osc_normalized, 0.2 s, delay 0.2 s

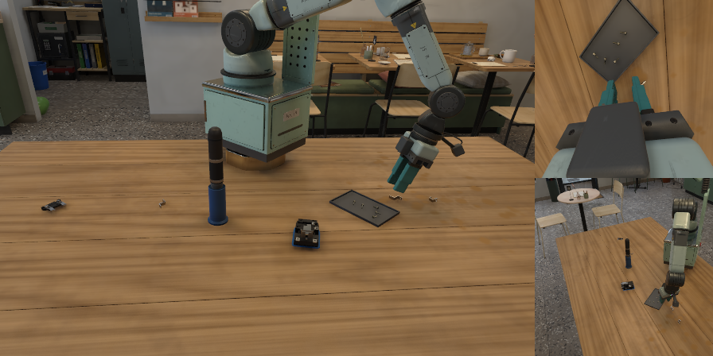R -8 460 68, 23 -24 -94, -72 -70 0, 30. Camera 868 742 508, -70 -55 -45, -63 77 3

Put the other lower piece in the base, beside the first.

[-0.214, 0.134, -0.066, 0.082, 0.104, 0.137, 0.37]
